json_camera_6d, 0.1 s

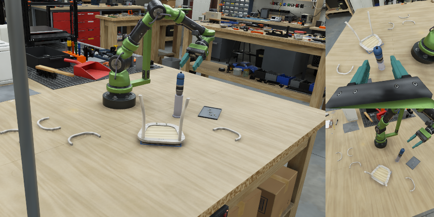R 121 -204 1544, -50 76 -42, -83 -28 48, 60. Camera 596, 6 -93 -36
{"arm": {"position": [0.121, -0.204, 1.544], "rotation": [-0.248, -0.589, -0.769, -0.829, -0.282, 0.483], "gripper": 0.060}}

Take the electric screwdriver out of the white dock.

{"arm": {"position": [0.118, -0.185, 1.547], "rotation": [-0.253, -0.606, -0.754, -0.841, -0.247, 0.481], "gripper": 0.060}}
